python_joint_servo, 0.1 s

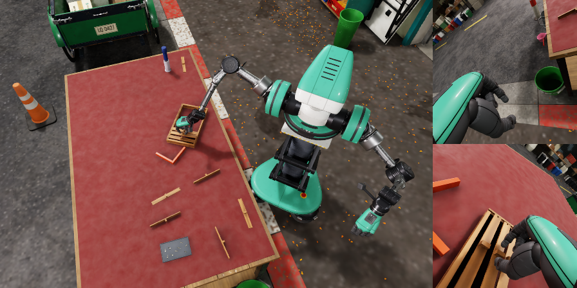R joints 25 117 -62 102 55 -40 107, 302 -692 52, 0 -3 -100, 21 -98 3, 10, tips 15 29 124, 16 65 125, 6 43 71, -9 40 66, -21 38 58. L joints 54 61 -15 103 70 -88 7, 541 350 262, 0 -1 -100, -96 26 0, 14, tips 15 -26 124, 15 -67 126, 7 -43 75, -10 -40 66, -21 -39 59. Torso joints 205. Base. Camera 1203 36 1579, -50 -27 -83, -46 89 -2
right.servo_j([0.443, 2.040, -1.082, 1.788, 0.967, -0.706, 1.865])
right.gripper.move(0.010)
right.move_thumb(0.015, 0.029, 0.124)
right.move_index(0.016, 0.065, 0.125)
right.move_middle(0.006, 0.043, 0.071)
right.move_ring(-0.009, 0.040, 0.066)
right.move_little(-0.021, 0.038, 0.058)
left.servo_j([0.938, 1.072, -0.256, 1.805, 1.220, -1.540, 0.119])
left.gripper.move(0.014)
left.move_thumb(0.015, -0.026, 0.124)
left.move_index(0.015, -0.067, 0.126)
left.move_middle(0.007, -0.043, 0.075)
left.move_ring(-0.010, -0.040, 0.066)
left.move_little(-0.021, -0.039, 0.059)
torso.move(0.205)
base.move(0.000, 0.000, 0.000)

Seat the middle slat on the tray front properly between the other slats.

right.servo_j([0.442, 2.026, -1.086, 1.781, 0.951, -0.706, 1.877])
right.gripper.move(0.011)
right.move_index(0.015, 0.065, 0.125)
right.move_middle(0.006, 0.043, 0.073)
right.move_ring(-0.010, 0.041, 0.067)
right.move_little(-0.021, 0.039, 0.059)
left.move_index(0.016, -0.067, 0.125)
left.move_middle(0.006, -0.043, 0.075)
